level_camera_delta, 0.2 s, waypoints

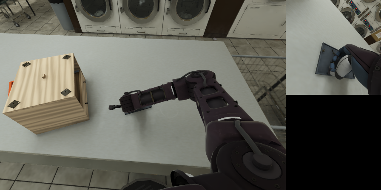R -61 601 396, 0 100 0, 5 0 100, 2, tips 14 29 90, 15 51 91, 5 36 62, -8 34 56, -18 33 50. Base. Head -26 51. Camera 606, 0 78 62, 100 0 0

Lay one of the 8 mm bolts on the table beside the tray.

R499503500500500500499t500500500i500500500m500500500r500500500l500500499 B500500500 E501500
